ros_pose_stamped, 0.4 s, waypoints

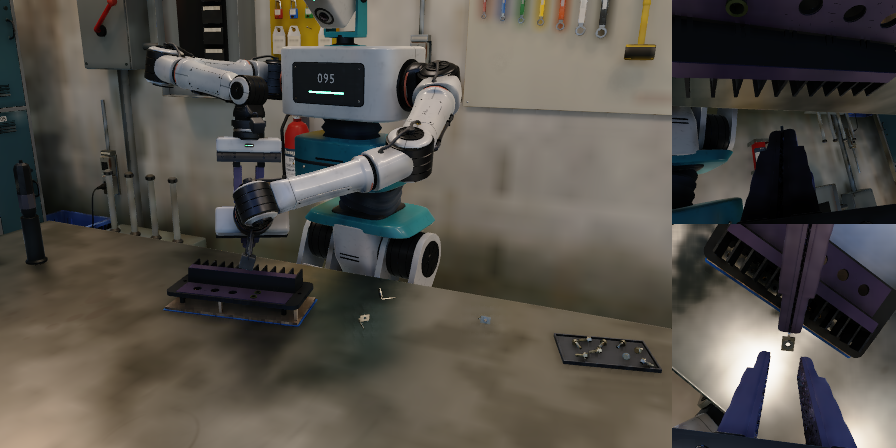R 411 -11 151, 10 3 -99, 72 -70 5, 28. L 447 20 115, -57 -63 -53, 72 -70 5, 1. Base. Camera 1260 807 495, -78 -55 -29, -57 82 0
right_pose: {position: {x: 0.4114, y: -0.0115, z: 0.1507}, orientation: {x: 0.919, y: 0.390, z: 0.054, w: 0.005}}
right_gripper: {position: 0.0280}
left_pose: {position: {x: 0.4467, y: 0.0204, z: 0.1151}, orientation: {x: 0.809, y: 0.330, z: -0.439, w: 0.209}}
left_gripper: {position: 0.0012}
base: {forward: 0.0000, left: 0.0000, turn_left: 0.000}

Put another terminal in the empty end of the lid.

right_pose: {position: {x: 0.4116, y: -0.0119, z: 0.1444}, orientation: {x: 0.917, y: 0.394, z: 0.058, w: 0.004}}
right_gripper: {position: 0.0200}
left_pose: {position: {x: 0.4468, y: 0.0208, z: 0.1147}, orientation: {x: 0.810, y: 0.329, z: -0.438, w: 0.209}}
left_gripper: {position: 0.0005}
base: {forward: -0.0002, left: 0.0000, turn_left: 0.000}
